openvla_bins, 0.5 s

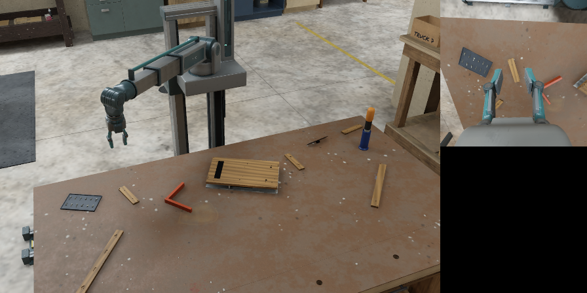R -423 -17 1772, -8 73 68, 91 -23 35, 43. Base. Camera 1209, -2 -83 -56

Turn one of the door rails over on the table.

154 206 130 171 94 135 116 128 128 128
